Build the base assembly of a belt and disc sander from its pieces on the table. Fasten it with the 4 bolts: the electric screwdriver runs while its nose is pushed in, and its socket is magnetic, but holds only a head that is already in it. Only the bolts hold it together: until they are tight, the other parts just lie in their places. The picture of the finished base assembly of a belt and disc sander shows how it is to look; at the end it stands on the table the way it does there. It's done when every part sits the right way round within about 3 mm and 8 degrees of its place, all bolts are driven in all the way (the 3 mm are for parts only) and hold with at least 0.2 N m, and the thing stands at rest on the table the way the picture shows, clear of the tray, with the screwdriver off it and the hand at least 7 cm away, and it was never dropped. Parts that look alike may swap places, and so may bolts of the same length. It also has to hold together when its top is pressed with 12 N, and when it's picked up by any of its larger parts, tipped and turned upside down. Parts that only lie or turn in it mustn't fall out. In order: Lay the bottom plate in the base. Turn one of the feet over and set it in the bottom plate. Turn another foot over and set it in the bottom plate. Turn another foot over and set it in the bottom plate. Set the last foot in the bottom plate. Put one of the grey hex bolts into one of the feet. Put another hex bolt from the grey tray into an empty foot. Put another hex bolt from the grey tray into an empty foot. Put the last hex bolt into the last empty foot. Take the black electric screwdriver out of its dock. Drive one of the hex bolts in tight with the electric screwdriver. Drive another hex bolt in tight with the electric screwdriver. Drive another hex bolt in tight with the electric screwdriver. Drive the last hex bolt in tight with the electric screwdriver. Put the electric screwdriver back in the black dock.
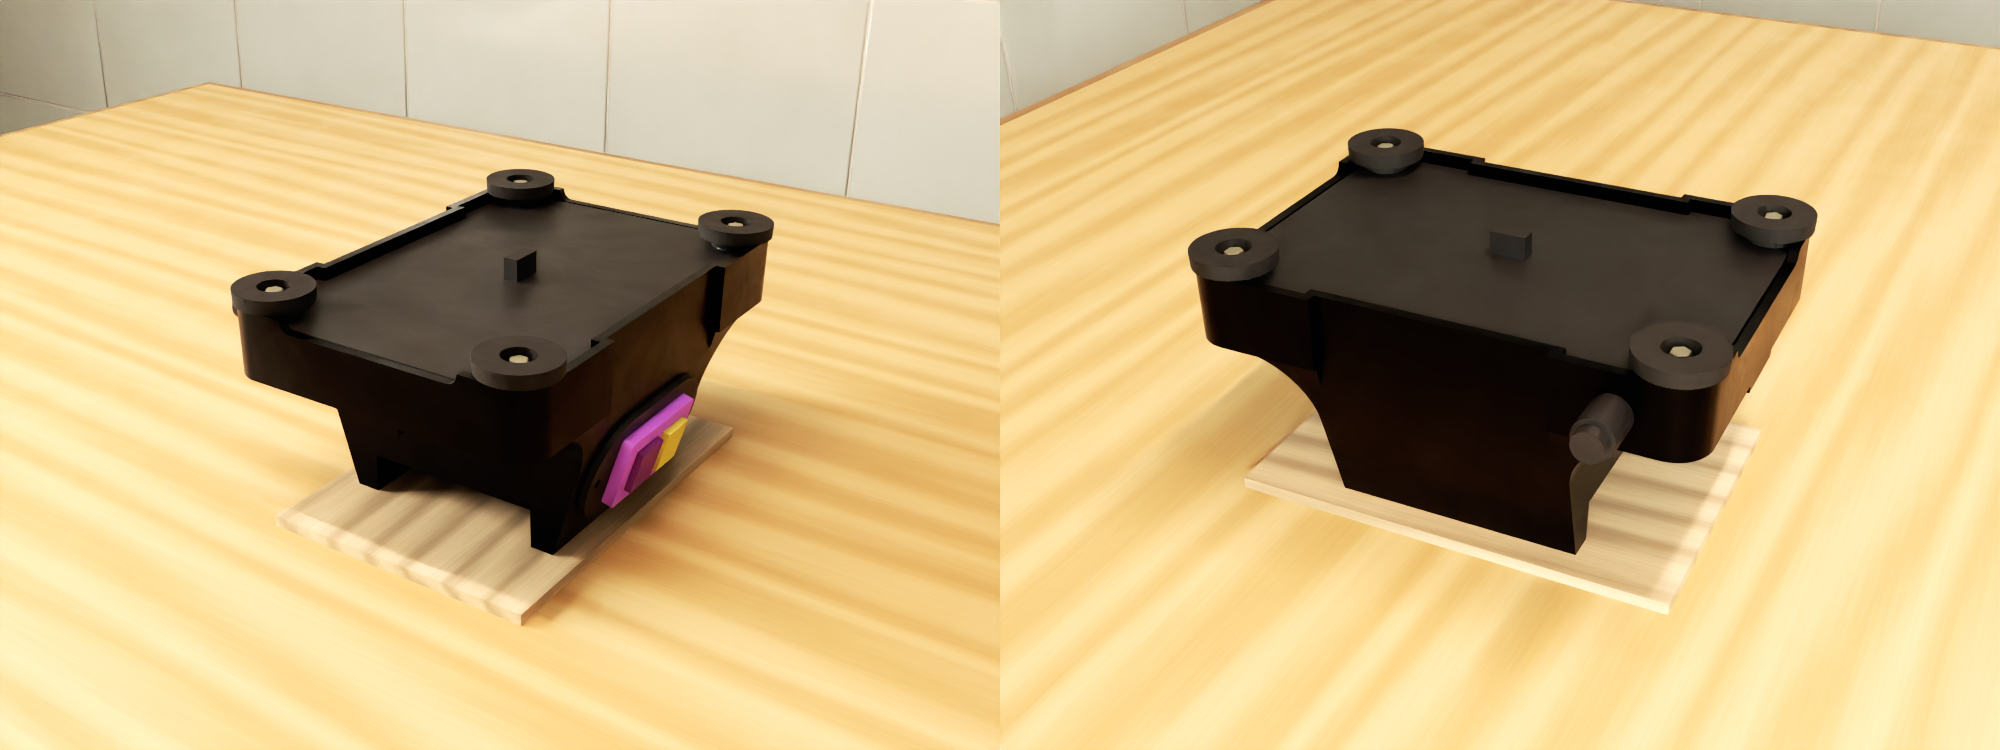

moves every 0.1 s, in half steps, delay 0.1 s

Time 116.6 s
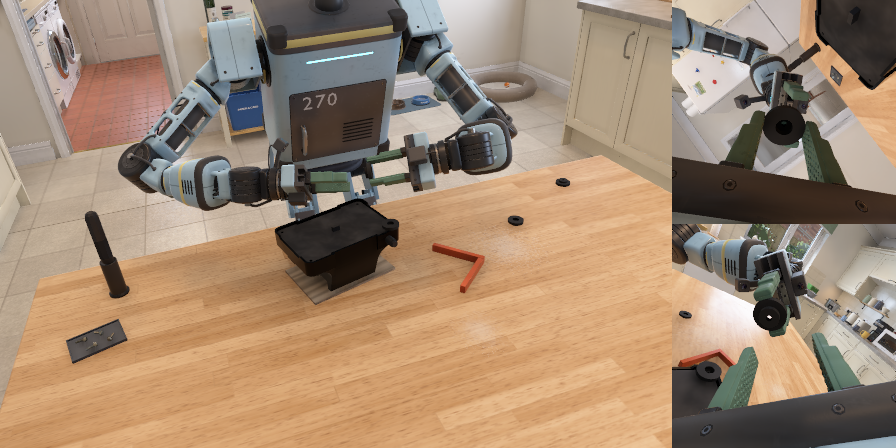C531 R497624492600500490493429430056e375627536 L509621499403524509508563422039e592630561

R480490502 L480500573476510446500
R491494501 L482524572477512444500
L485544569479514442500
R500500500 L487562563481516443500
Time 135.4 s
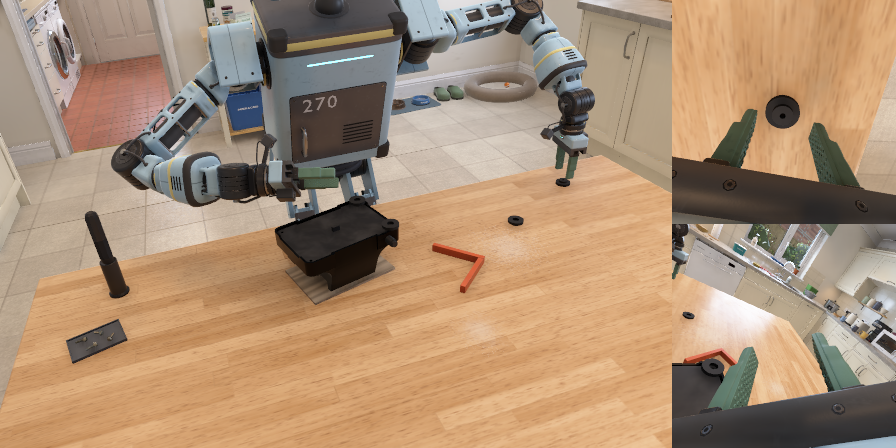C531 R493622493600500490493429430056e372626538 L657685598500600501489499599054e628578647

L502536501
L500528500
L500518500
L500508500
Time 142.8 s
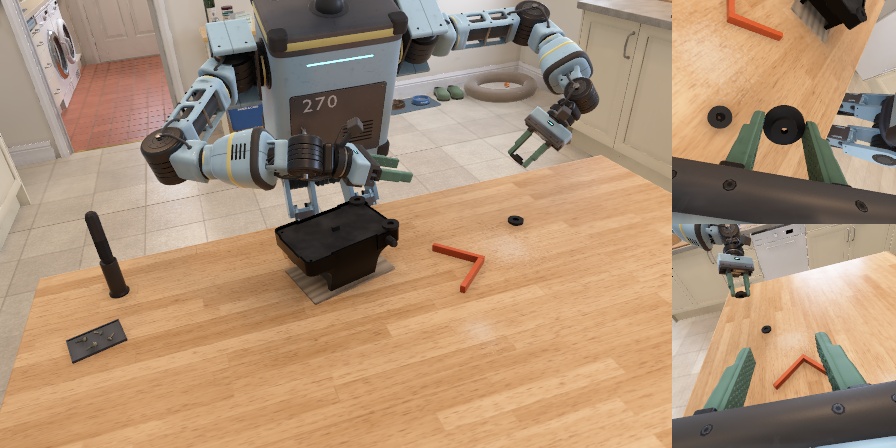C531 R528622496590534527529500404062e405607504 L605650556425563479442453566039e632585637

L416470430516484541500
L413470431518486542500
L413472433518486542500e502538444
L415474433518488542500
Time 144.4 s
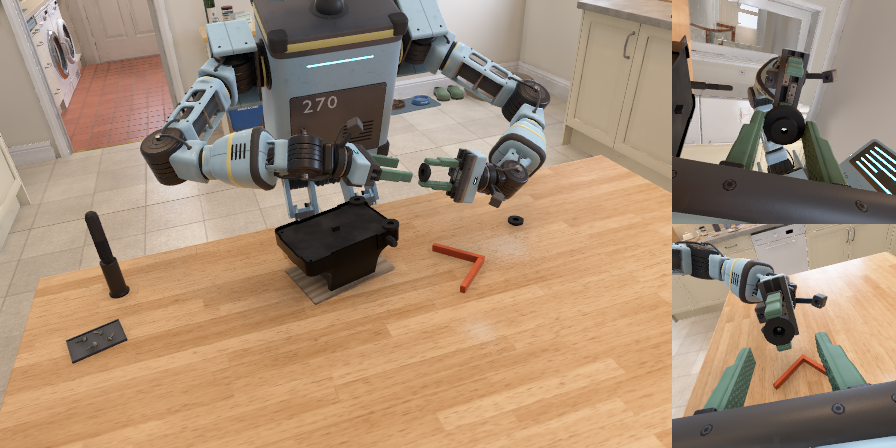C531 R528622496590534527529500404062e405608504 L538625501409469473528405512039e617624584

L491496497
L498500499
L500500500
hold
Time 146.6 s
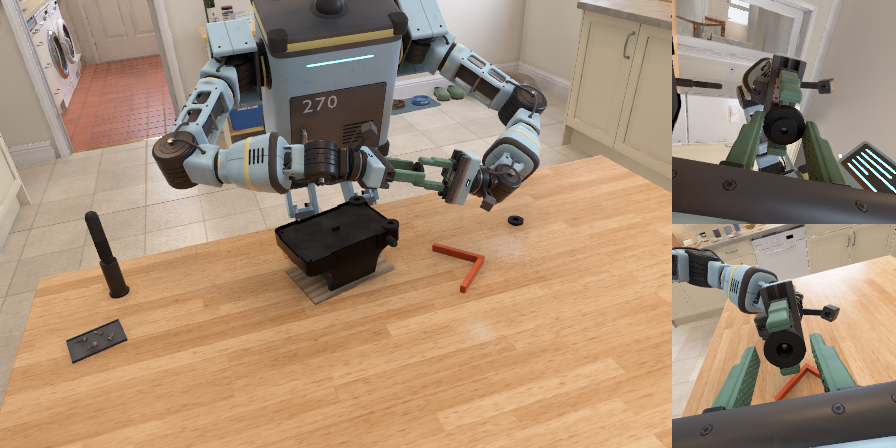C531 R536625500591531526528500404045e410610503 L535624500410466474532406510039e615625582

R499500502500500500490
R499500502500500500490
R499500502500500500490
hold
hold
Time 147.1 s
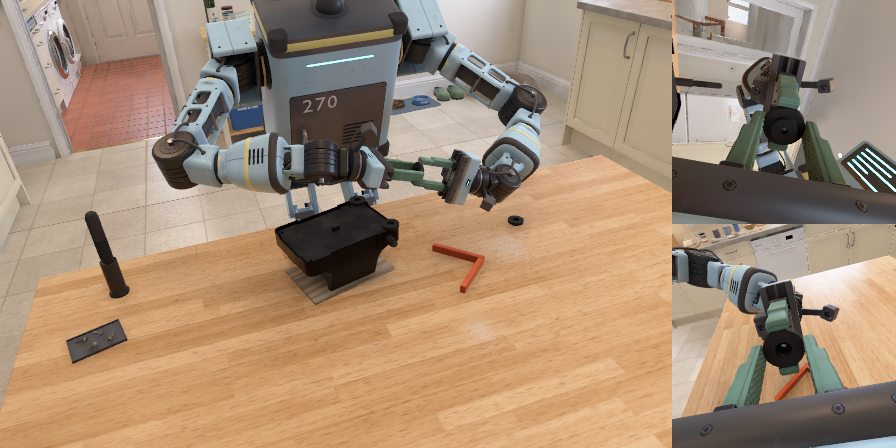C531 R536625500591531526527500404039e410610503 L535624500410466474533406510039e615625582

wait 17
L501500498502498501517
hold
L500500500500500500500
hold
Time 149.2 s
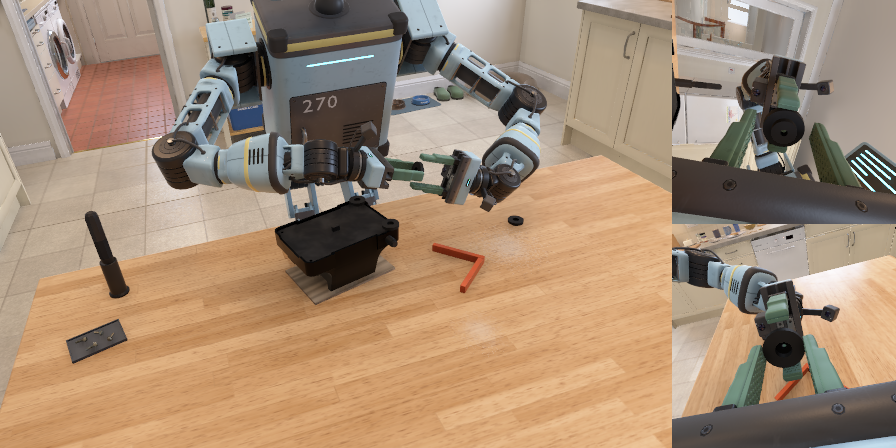C531 R536625500591531526528500404039e410610503 L535624500410466473533406510056e615626582

R493498496 L506502502
R482492492 L513506504
R462496487497500509500 L525510508
R442508483490498524500e463448498 L536514512
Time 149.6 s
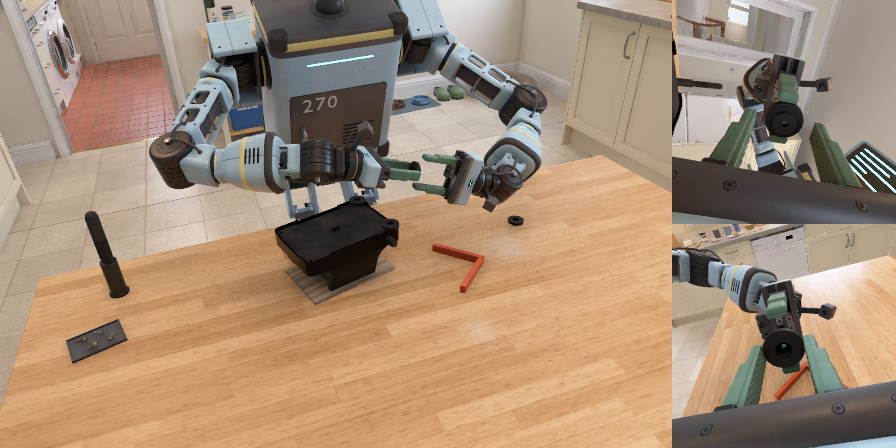C531 R533624499591532526528500404039e409610504 L537625500410466474533406510056e616625583

R426522475484496537500 L542512512
R416532468480496546500 L539508511
R411542464478496552500 L533504509
R409544463478494552500e481440500 L523498508
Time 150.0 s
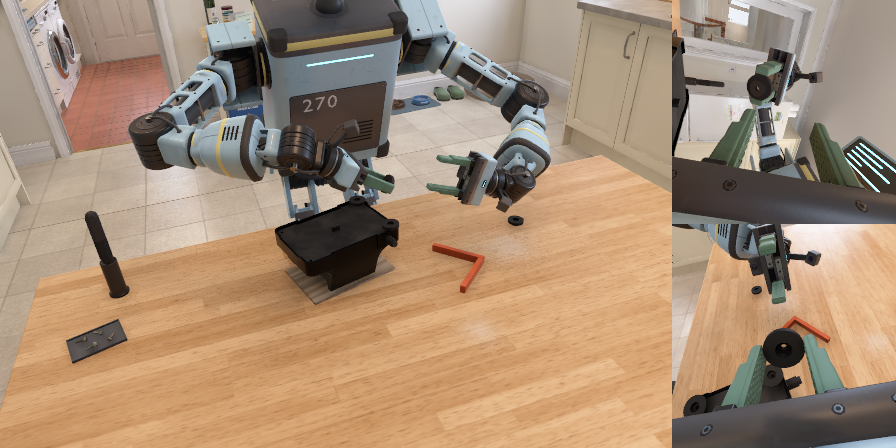C531 R516630493578559522530496405039e401598503 L545627503410466473533406510056e618624587

R406546464480494552500 L513496504
R402544465480494554500
R402544465480494554500
R404542466482492553500e503466497
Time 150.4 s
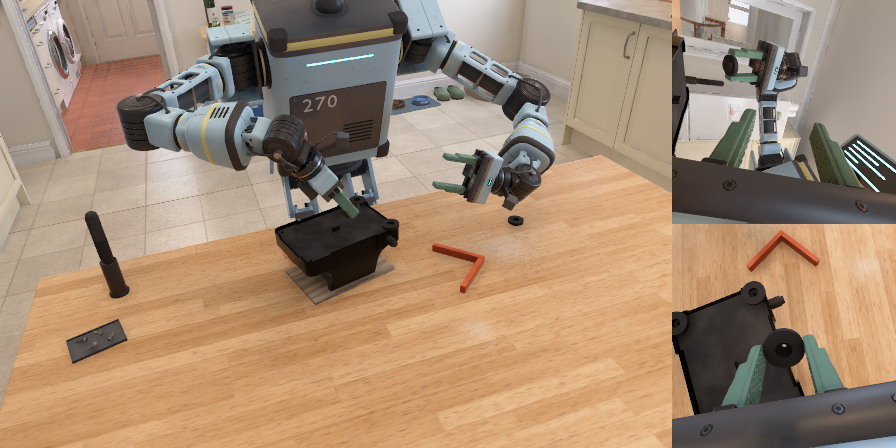C531 R496639486548587514537494407039e397588504 L548627504410466474533406510056e619623588

R412544466483492551500
R424548470483492549500
R442552477486494542500
R466554487491496533500
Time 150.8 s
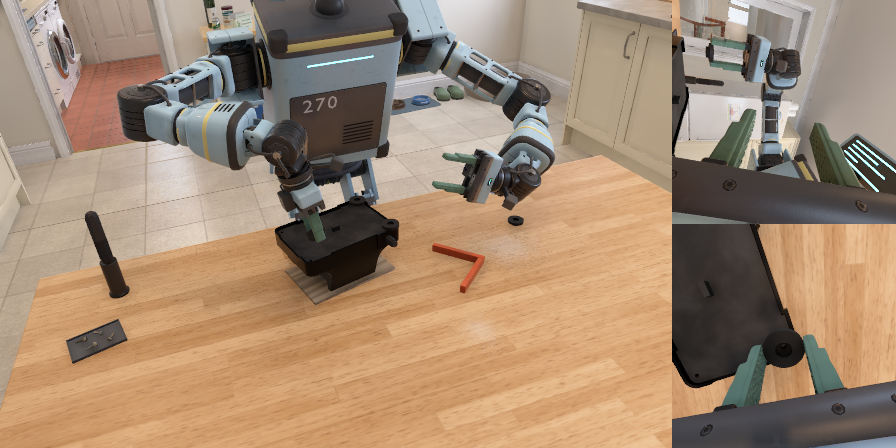C531 R478649479514599504543498410039e398582503 L548626504410466474533406510056e620623588

R487548496494496523500
R497536501
R499522502e507502498
hold
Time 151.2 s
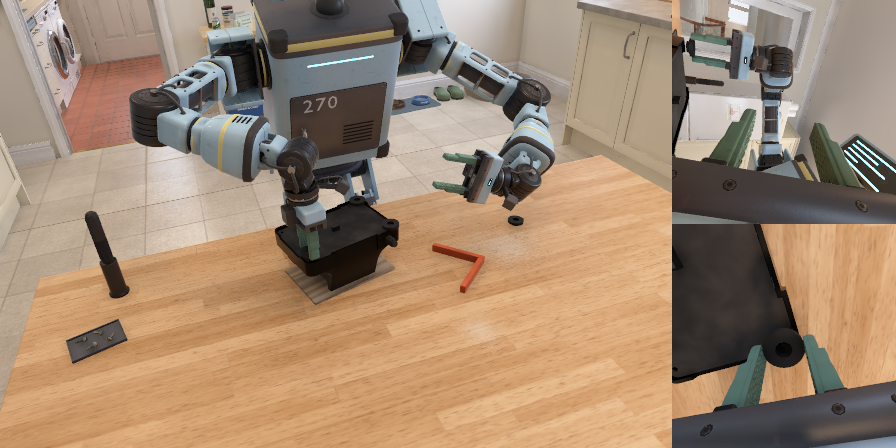C531 R475658478500600501545501411039e404584501 L548627504410466474533406510056e620623588

hold
R502502501
hold
R500500500
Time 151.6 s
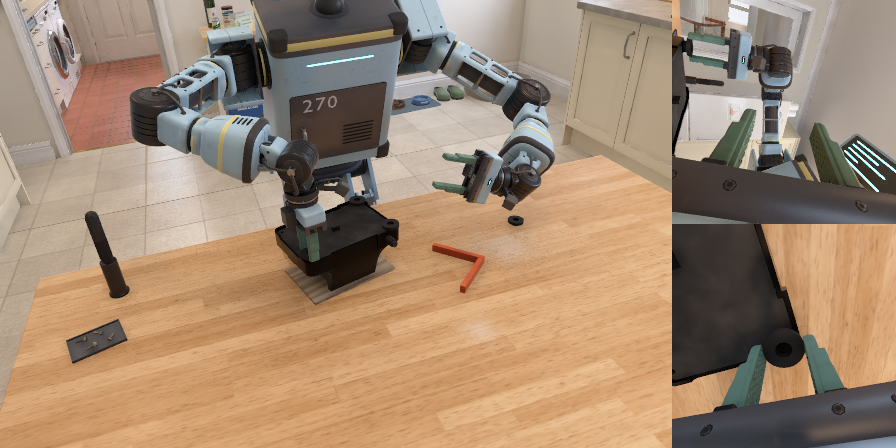C531 R475659478500600501545500411039e404584501 L548627504410466474533406510056e619623588

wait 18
R500502500
R502504501
R502506501
R500506500
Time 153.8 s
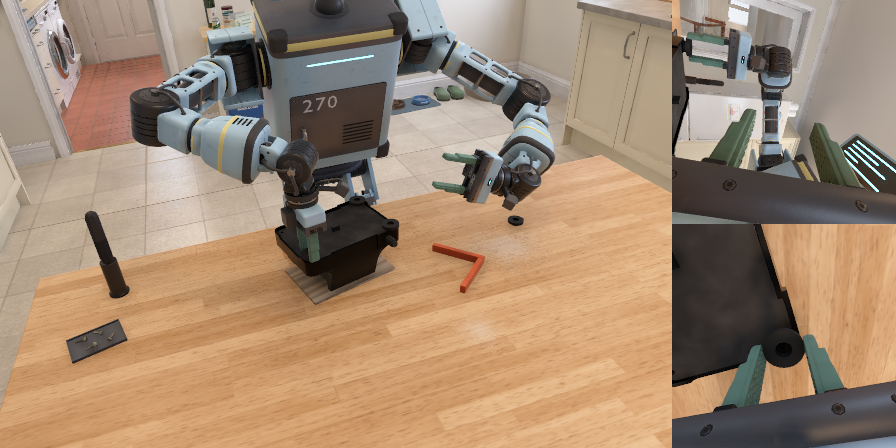C531 R475659478500600500545500411039e404584501 L548627504410466474533406510056e619623588

hold
R498504499
R498504499
R500506500
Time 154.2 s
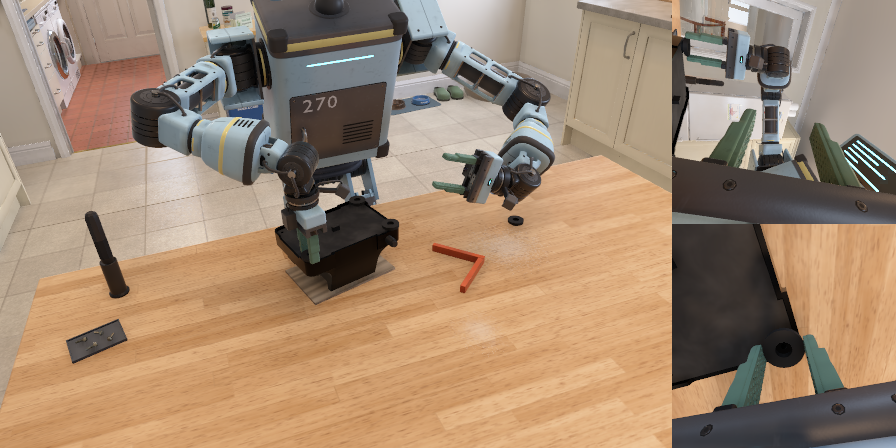C531 R475660478500600500545500411039e404585501 L548627504410466474533406510056e619623588

R500508500
R500508500
R500500500
hold
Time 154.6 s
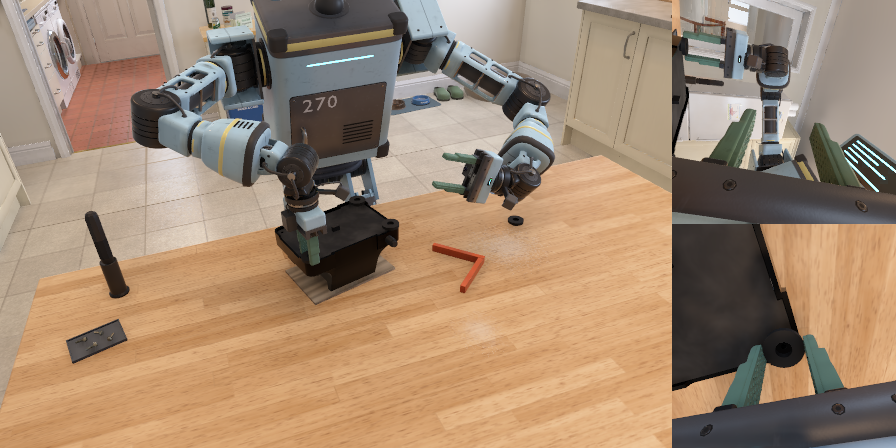C531 R475661478500600500545500411039e404585501 L548626504410466474533406510056e619623588

hold
hold
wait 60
R500500500500500500514
R500500500500500500512
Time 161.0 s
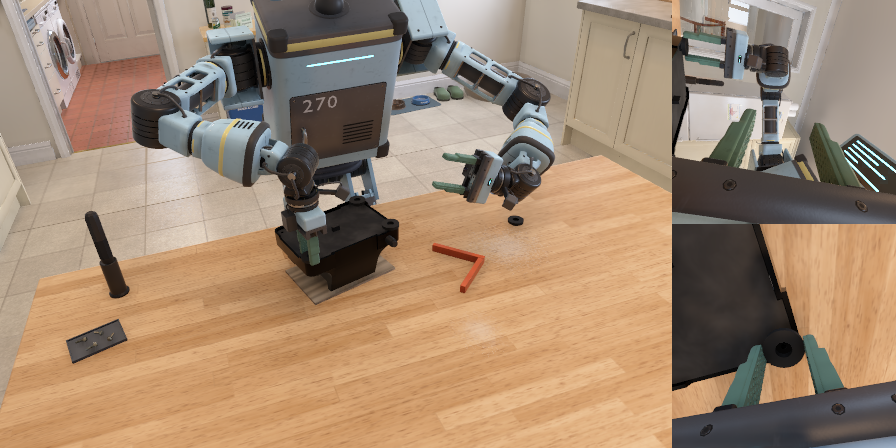C531 R475661478500600500545500411039e404585501 L548627504410466474533406510056e619623588

hold
hold
R500494500 L500494500
R499480502 L500478500
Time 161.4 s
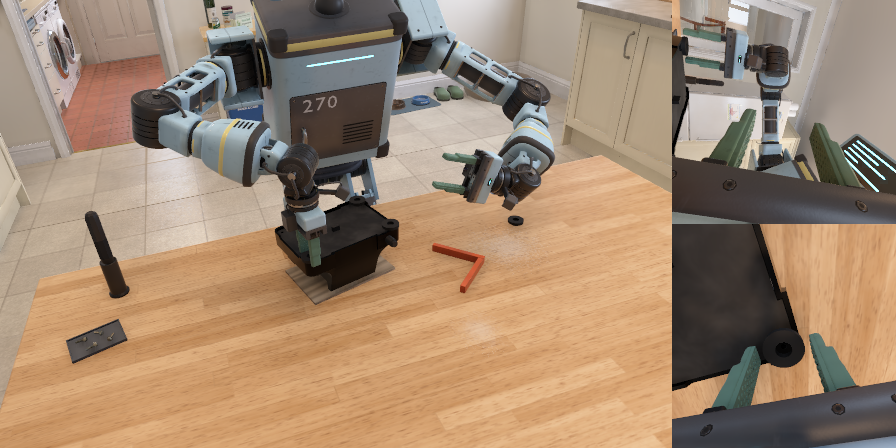C531 R475661478500600500545500411051e404585501 L548626504410466474533406510056e619623588

R499464502 L500462500
R500446500 L500452500
R500438500 L500452500
R500444500 L501462503
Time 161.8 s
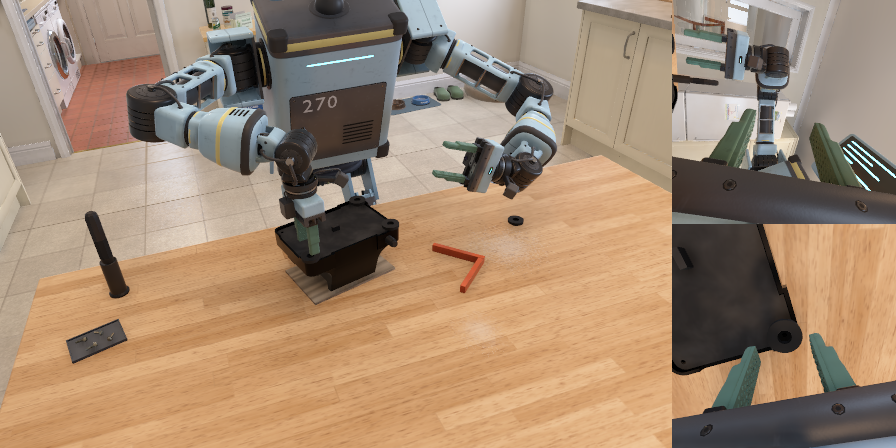C531 R475652478500600500545500411051e403582501 L548618503410466474533406510056e621620589

R500454500 L499476502
R500468500
R500480500 L500498500
hold
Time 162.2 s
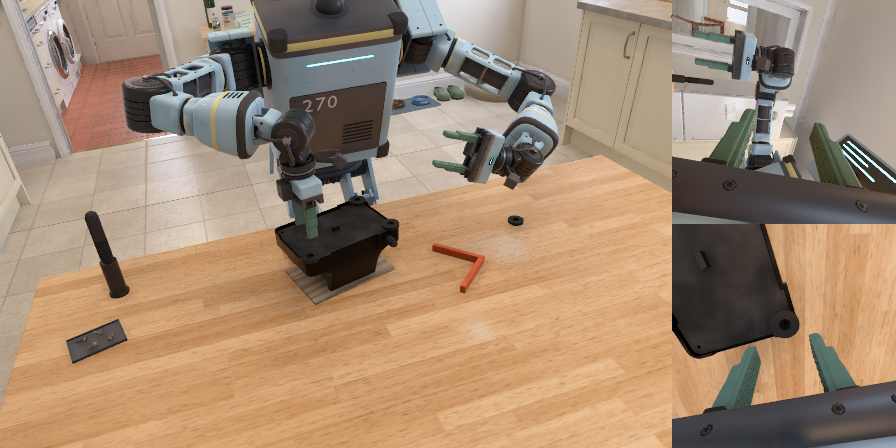C531 R475643478500600500545500411051e402578502 L548614504410466474533406510056e623618589

hold
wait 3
B500497500
B500493500
B500488500
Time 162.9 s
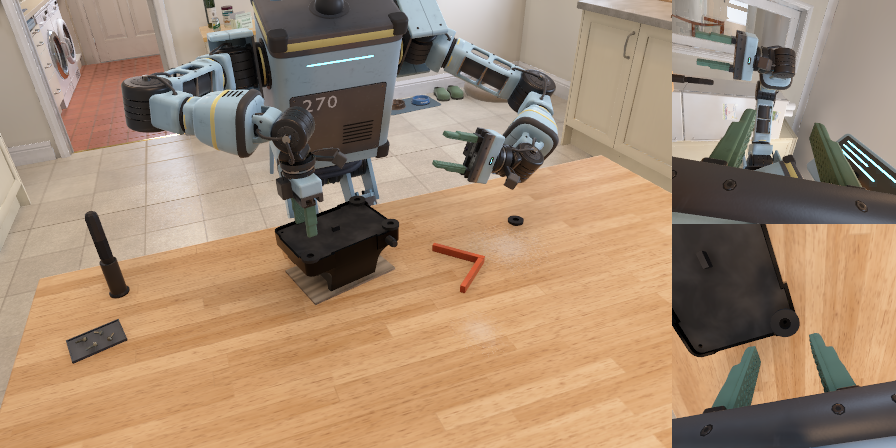C531 R475643478500600500545500411051e401578502 L548614504410466474533406510056e622618589

B500484500
B500480500
B500477500
B500474500
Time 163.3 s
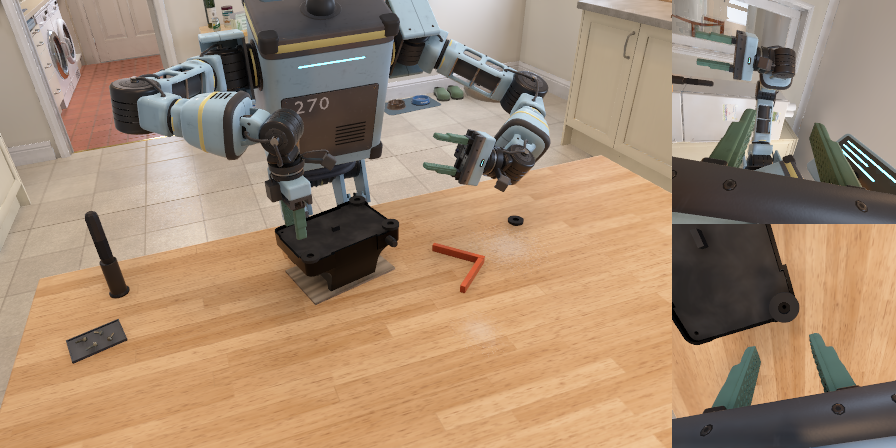C531 R468643476500600500545500411051e395578500 L541614502410466474533406510056e616618587

B500470500
B501467500
B501466500
B500464500
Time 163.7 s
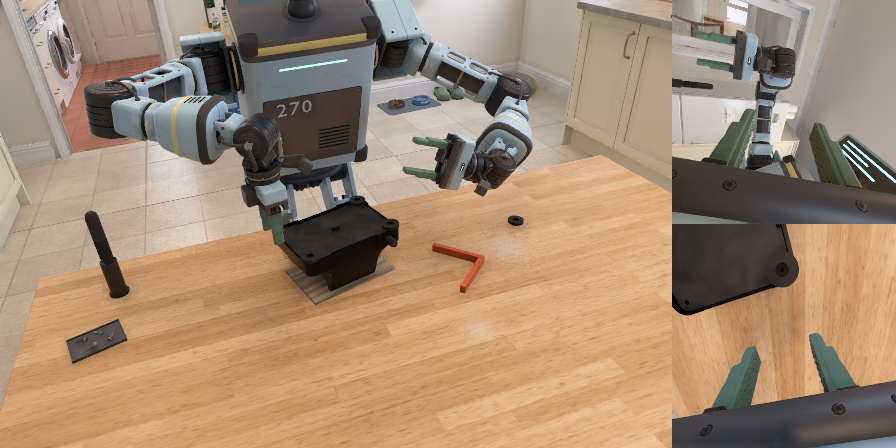C531 R456643473500600500545500411051e383578496 L529614498410466474533406510056e604618583

B500463500
B500462500
B500462500
B500462500
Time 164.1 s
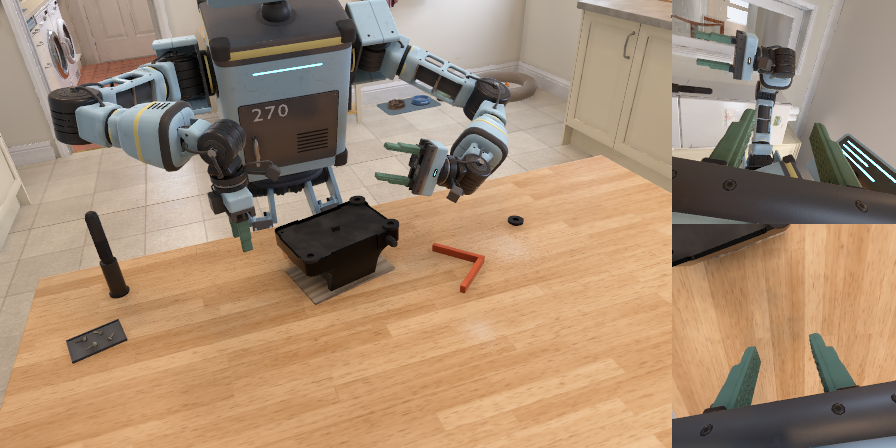C531 R441643468500600500545500411051e368578492 L514614494410466474533406510056e589618579

B501463500
B501465500
B500467500
B500469500
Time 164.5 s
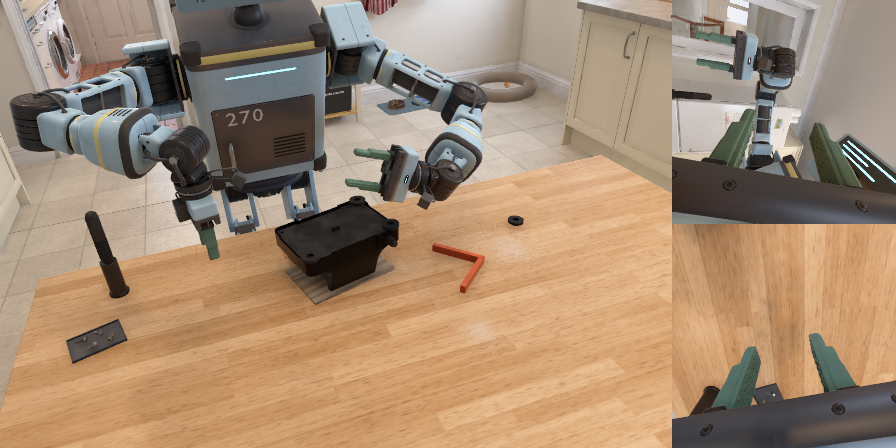C531 R425643463500600500545500411051e353578487 L498614489410466474533406510056e573618574

B500471500
B500475500
B500478500
B500482500
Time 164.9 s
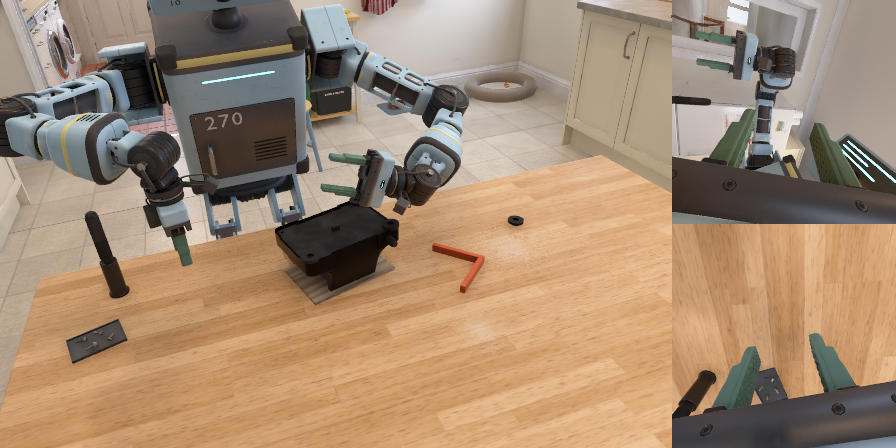C531 R413643459500600501545500411051e341578483 L486614485410466474533406510056e561618570

B500486500
B500490500
hold
hold
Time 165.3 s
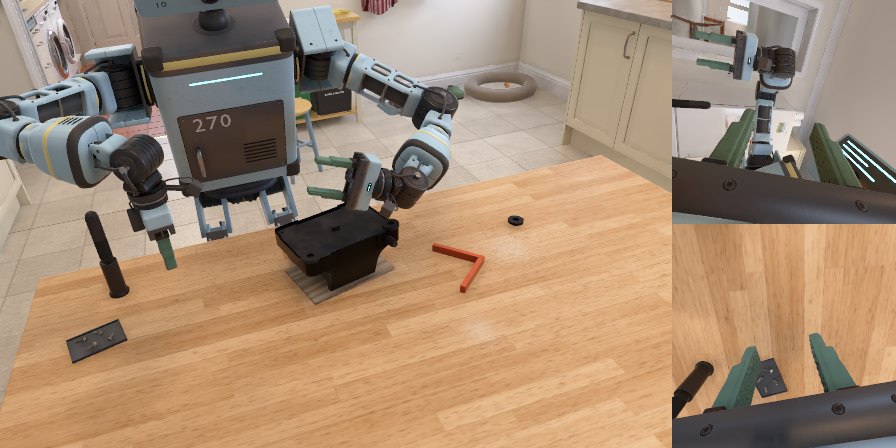C531 R407643458500600500545500411051e334578481 L480614483410466474533406510056e555618569

hold
hold
hold
hold
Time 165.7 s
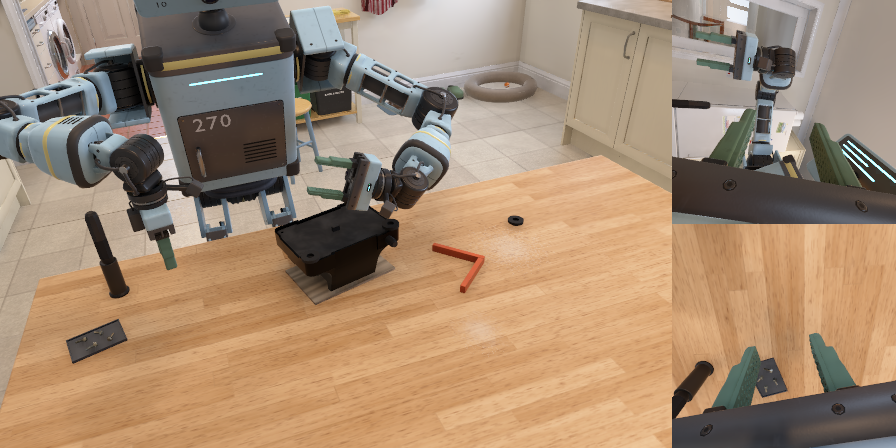C531 R407643458500600500545500411051e334578481 L480614483410466474533406510056e555618569

hold
hold
hold
hold
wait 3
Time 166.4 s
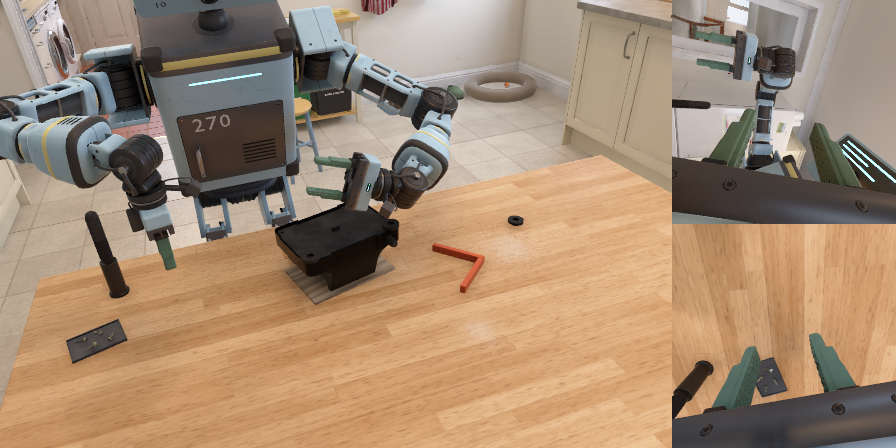C531 R407643458500600500545500411051e334578481 L480614483410466474533406510056e555618568

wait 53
R491506501 L511504506
R478512501500500500471 L525512513501500498506
R470518502500516500500 L544522521500498487500
R468520502499538502500 L559530530498498474500
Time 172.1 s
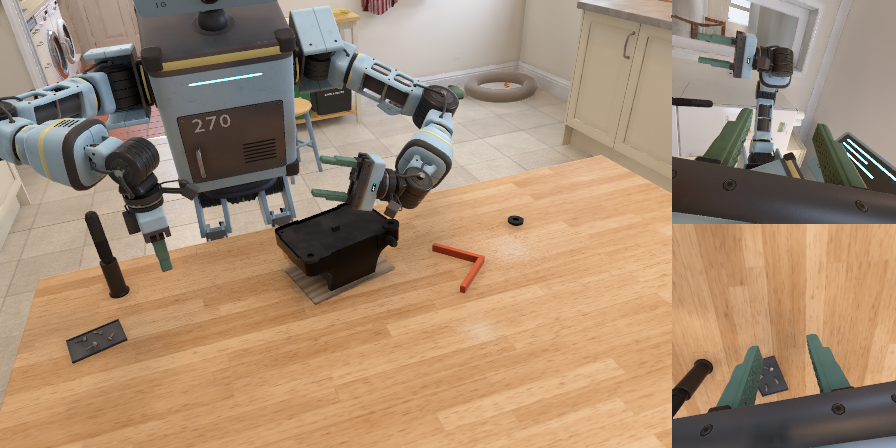C531 R404644458500600500544500410039e332578482 L484616485409467473531405510062e556618570

R468520502501558503500 L574536537498498463500
R468520502501570503500e478504509 L583542542497498459500
R466522501501578504500 L587546544498498457500
R465522503498580506500 L588546546498500457500
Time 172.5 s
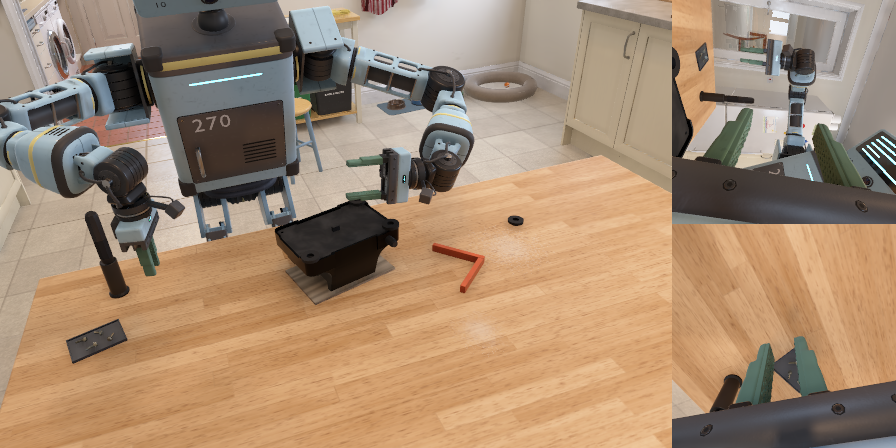C531 R397649458499600501500501400022e327580484 L500624493404492472504401512062e562609581

R463522502498580506500 L592546548498502457500
R464520501499580504500e479504512 L597548549498502455500
R464522501499582504500 L600546548498504455500
R466522501498582506500 L596544547498506457500
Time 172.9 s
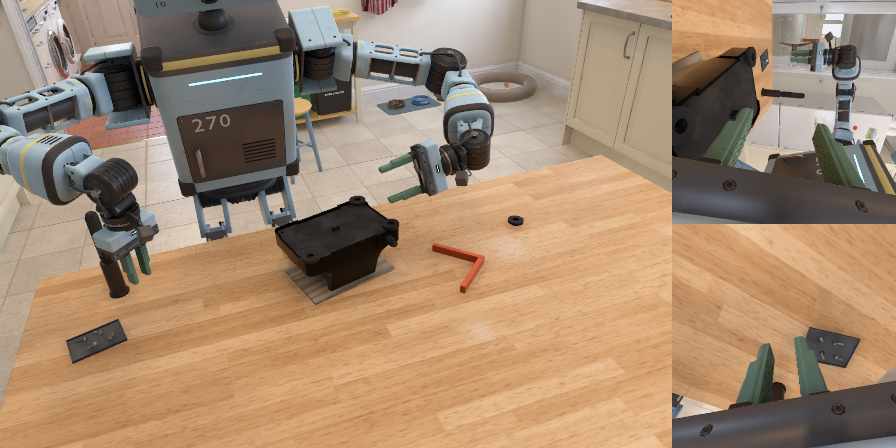C531 R389653459496600502443499418022e323582486 L520634504407523472472405514062e565600591

R464526501498580506500 L594546546499506458500
R465522499496580505500e482506511 L594544546500506456500
R466522501494580504500 L594544546500508456500
R467520504494580506500 L594544548499510458500
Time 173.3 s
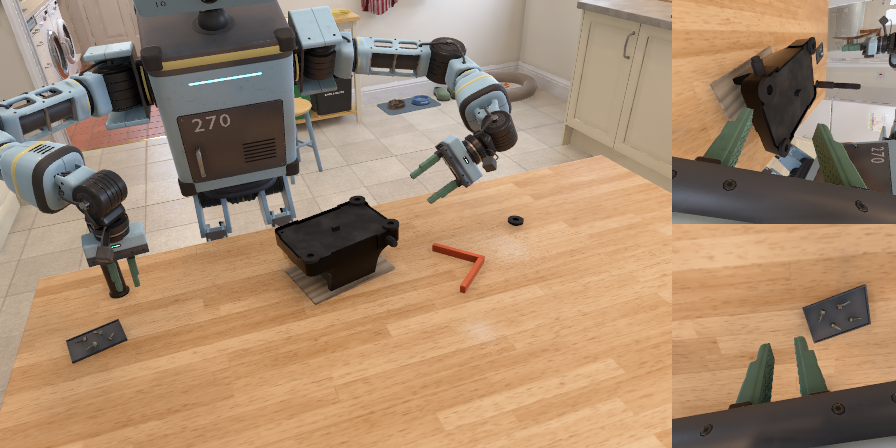C531 R382659459493600503407495465022e318584489 L541644514418552476444419516062e566595598

R467522504496580507500 L595544549499510458500
R465522503496580507500e484504511 L595544549502510456500
R463522502494580506500 L598544548504510457500
R464520501492580506500 L598544548504512457500
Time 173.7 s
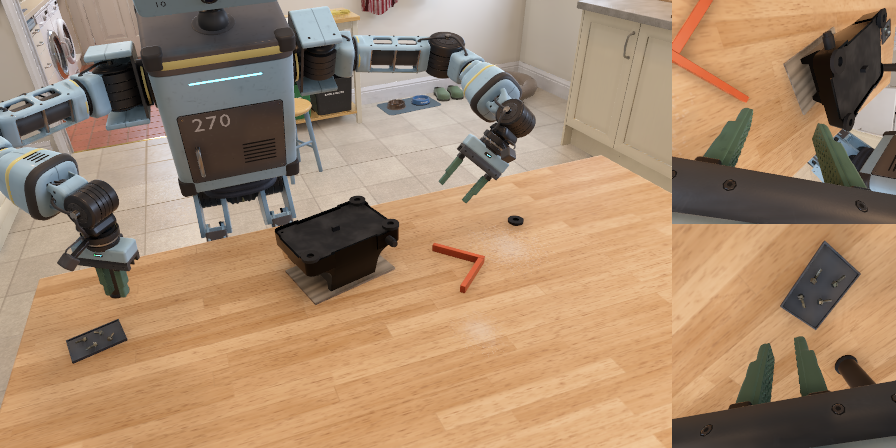C531 R374663459491599504403490524022e315586491 L562653525436575482423440521062e566592602

R465524503492580506500 L600544548504512457500
R467522504492580506500e485506512 L600542548504512457500
R469524504492580506500 L600544548506514458500
R468524500491580508500 L597544549508514458500
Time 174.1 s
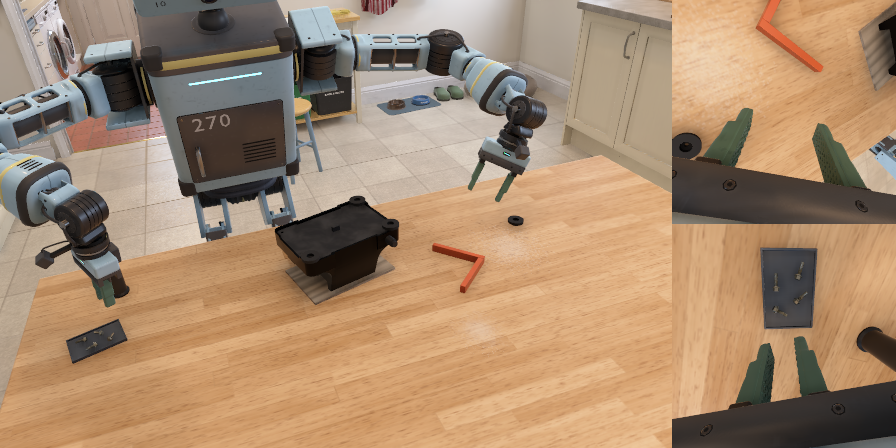C531 R367668460489599504434489575022e311588494 L583662536461592489410466527062e566591604

R470528501491580508500 L594548548507514460500
R472530501491580508500 L591550543508514463500
R478534501489576507500e499510502 L570554532509512467500
R485534499489572507500 L542554518508510471500
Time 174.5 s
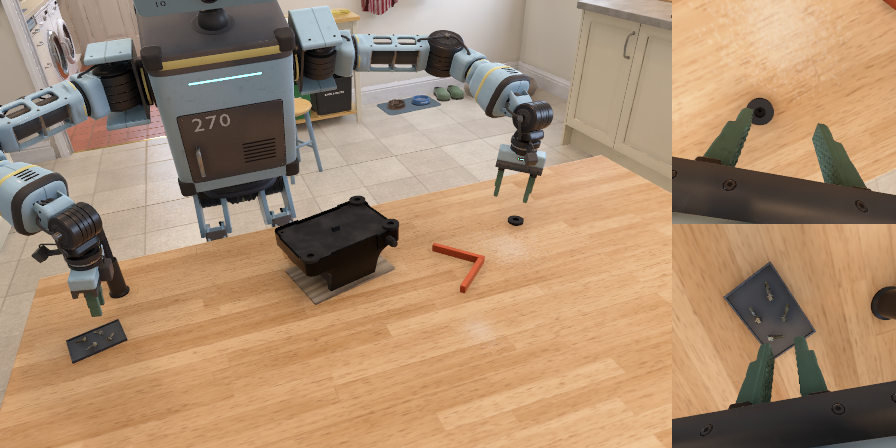C531 R361674460486599506488493599022e309591496 L603672546488599498407489536062e566592605

R494532500492562506500 L520548509504508480500
R499528502494550506500 L508538503501504490500
R502524501494532504500e502526501 L502524501
R500522500497514501500e498532506
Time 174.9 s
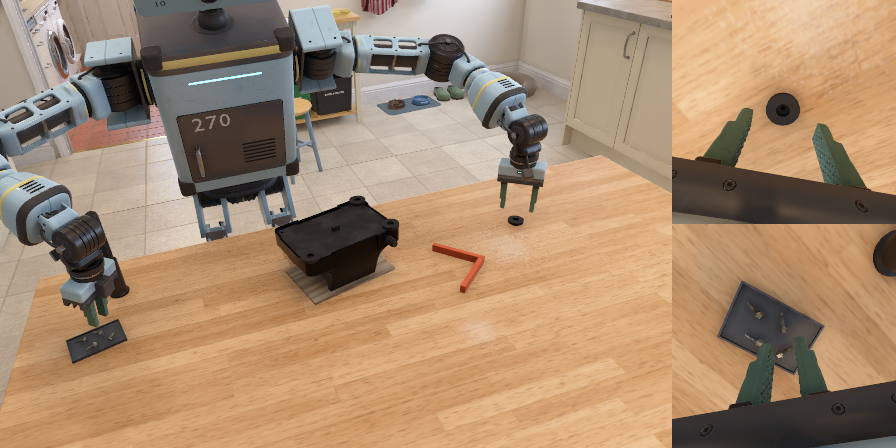C531 R360681460484599506530499595022e310593495 L607682548500600501408499540062e566595603

R497518503
R498506499
hold
hold
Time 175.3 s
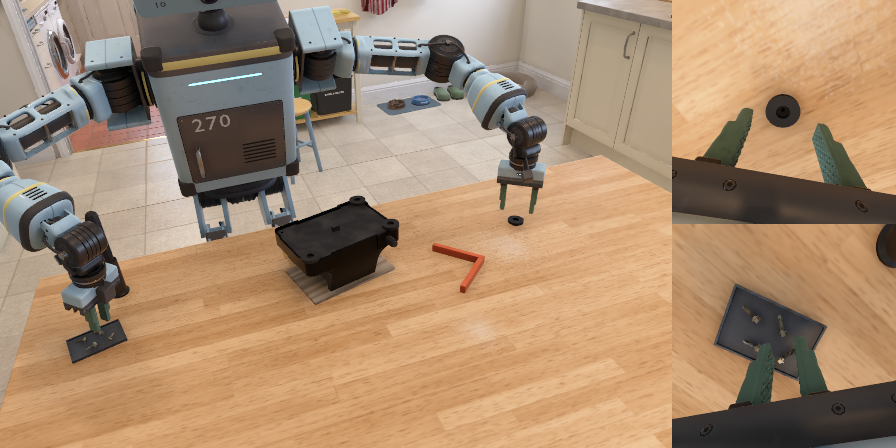C531 R359684460484599506534500594022e310598496 L607682548500600500408500540062e566595603

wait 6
L500500500501500498492
L500506500
L500516500500500500500
L500528500
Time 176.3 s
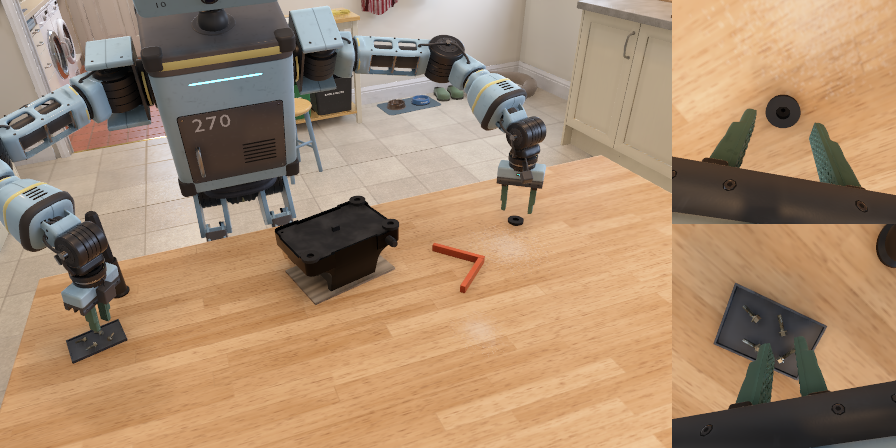C531 R359684460484599506533500594022e310598496 L607683548501600501408500540054e566595603

L498534499
L499530502e501506485
L500522500
L501512498
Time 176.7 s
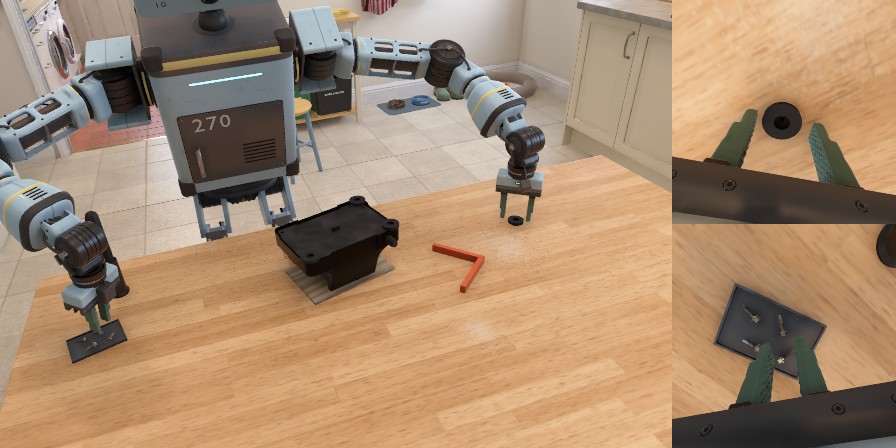C531 R359684460484599506533500594022e310598496 L607689548500600501408500540054e566597600

hold
hold
L499500502500500500460
L499500502500500500460
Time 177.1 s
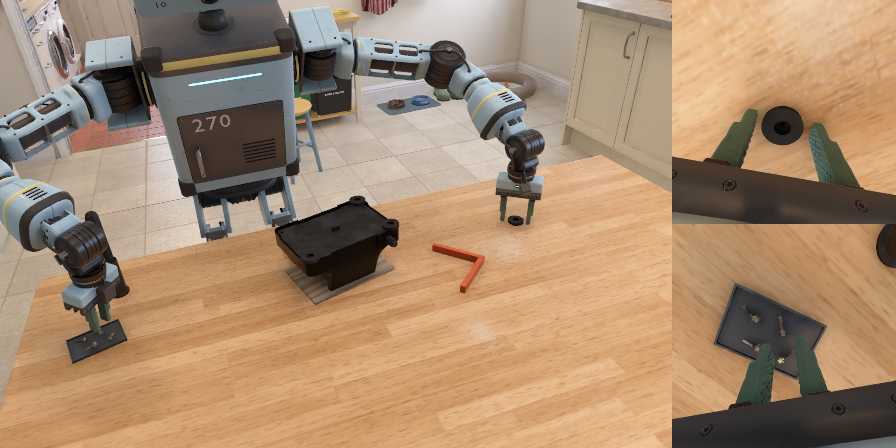C531 R359684460484599506533500594022e310598496 L607691547500600501408500540054e566598599

L500500500500500500460
L500500500500500500460
hold
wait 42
L500488500
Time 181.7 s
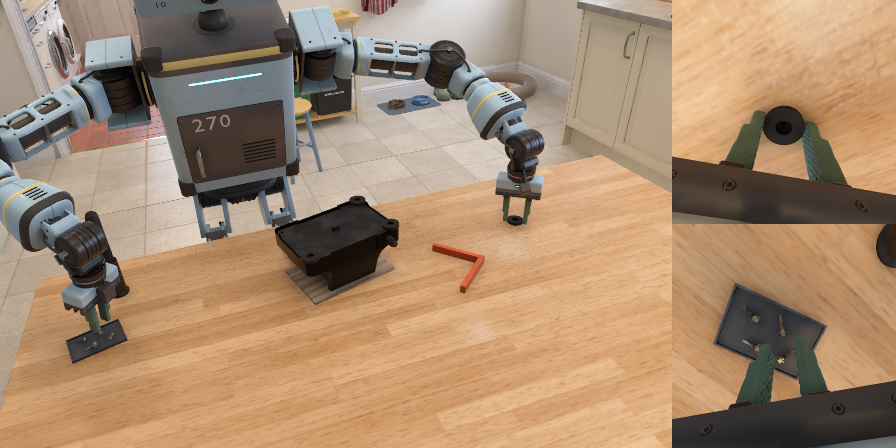C531 R359684460484599506533500594022e310598496 L607691548500600501408500540039e566598600

L500470500500504500500
L500446500500520500500
L498428499500538500500
L484418497500554500500
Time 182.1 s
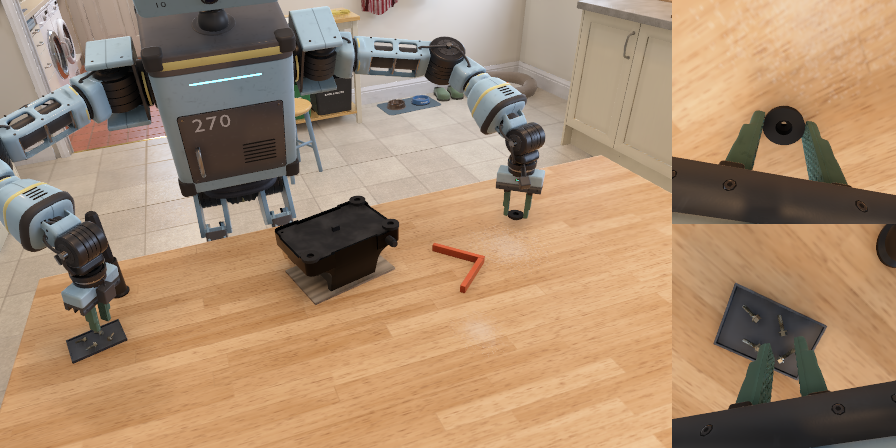C531 R359684460484599506533500594022e310598496 L607684548500600501411500546039e566595602

L463418492500562500500
L437430485500566500500
L415444482500566500500
L404460478502566501500
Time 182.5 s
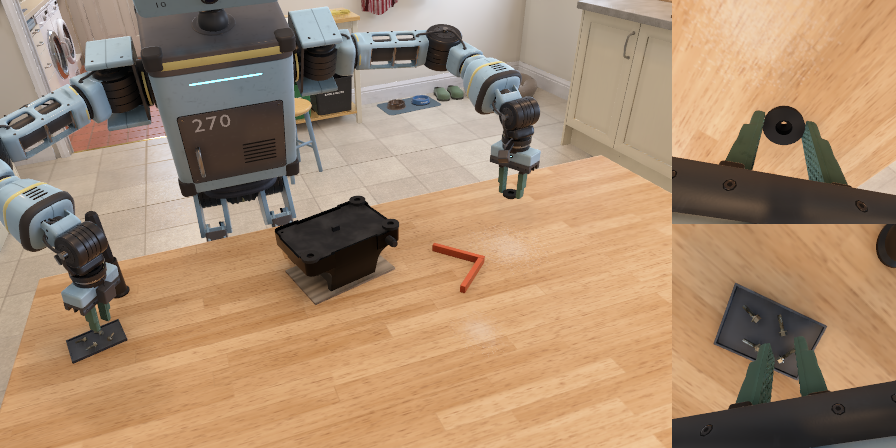C531 R359684460484599506533500594022e310598496 L600668546501600500439501579039e566588610

L403470476501566503500
L401478475499566502500
L401480475499566502500
L400486477500566500500
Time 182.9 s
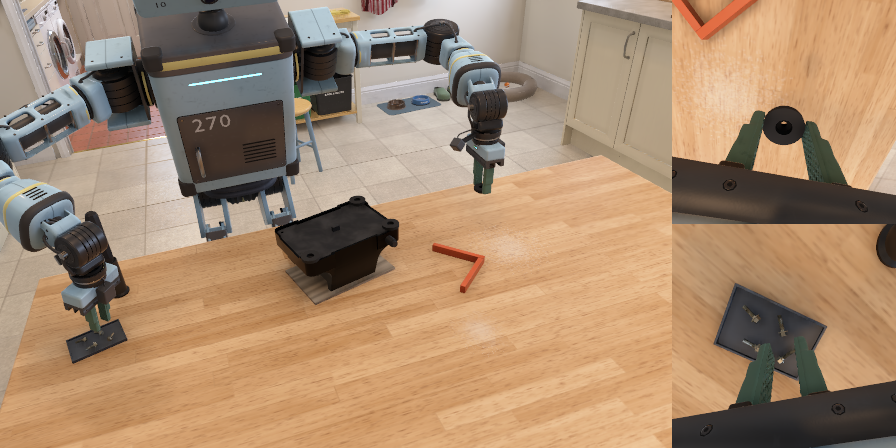C531 R359684460484599506533500594022e310598496 L579660541501600500484500599039e565586614

L400490477500566500500
L398490476499566502500
L399490475501566503500
L398490472500566500500
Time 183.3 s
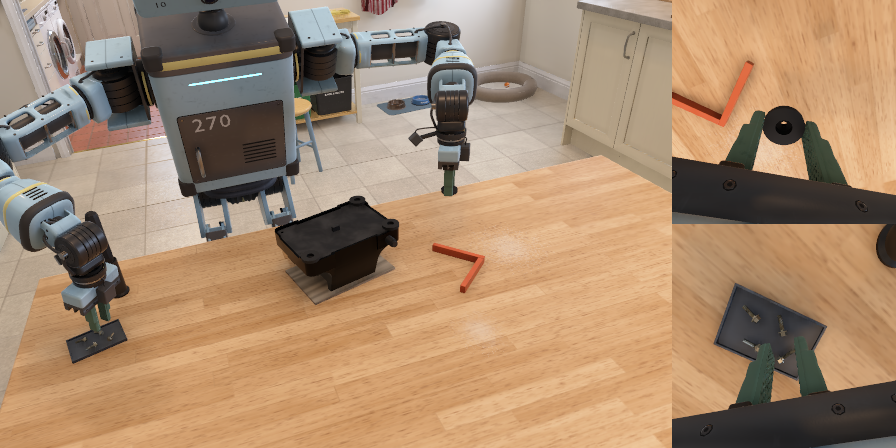C531 R359684460484599506533500594022e310598496 L558657536501600499534500594039e566587611

L398488470500566500500e506516445
L400488471500566500500
L400490471500566500500
L398494472499566502500
